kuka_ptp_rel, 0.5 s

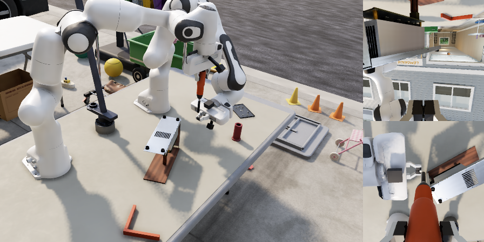R joints 34 15 18 87 -5 78 60, 475 130 411, 1 0 -100, -13 -99 0, 35. L joints -15 16 19 138 76 79 28, 476 149 197, -16 -97 -19, 99 -17 0, 2. Camera 1164 -1007 1012, -48 70 -53, 80 59 6

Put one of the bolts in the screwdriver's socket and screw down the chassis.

R: PTP_REL {A1 0.11, A2 0.01, A3 -0.11, A4 0.11, A5 0.00, A6 -0.13, A7 1.55}
R: GRIP(0.0)
L: PTP_REL {A1 0.36, A2 0.34, A3 0.28, A4 -0.16, A5 0.41, A6 -0.33, A7 -0.04}
L: GRIP(0.2)
